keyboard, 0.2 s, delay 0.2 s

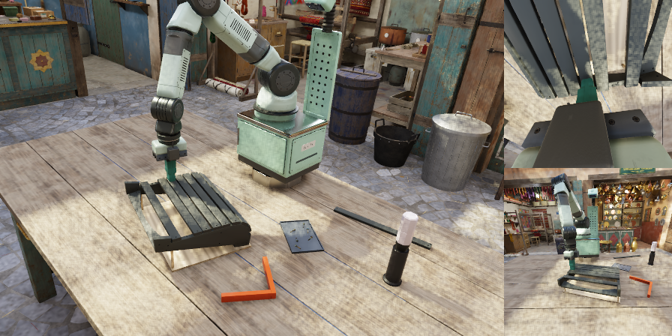R -227 601 1060, 0 100 0, -87 0 -48, 0. Camera 713, 2 47 88, 100 -5 0

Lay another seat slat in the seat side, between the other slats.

> d2 f1 s1
